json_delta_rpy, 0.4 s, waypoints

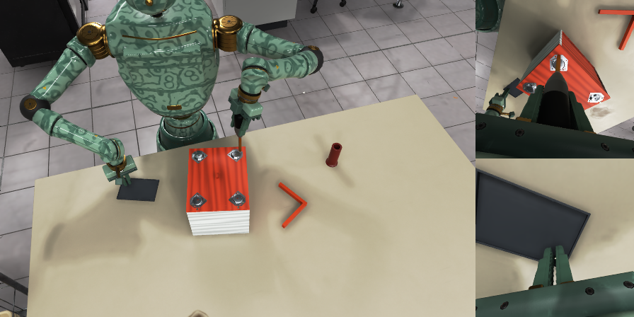R 428 -196 15, 0 0 -100, 42 -91 0, 6. L 449 246 325, 15 -26 -95, 87 50 0, 36. Base. Camera 1205 206 1219, -58 3 -82, 7 100 -2

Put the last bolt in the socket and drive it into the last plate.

{"right": {"position": {"x": 0.4, "y": 0.1, "z": -0.4}, "grip": 0.05}, "left": {"position": {"x": 0.5, "y": 0.1, "z": -4.4}, "rotation": {"roll": -0.1, "pitch": 0.1, "yaw": -0.1}, "grip": 0.24}, "base": {"forward": 0.0, "left": -0.1, "turn_left": 0.0}}
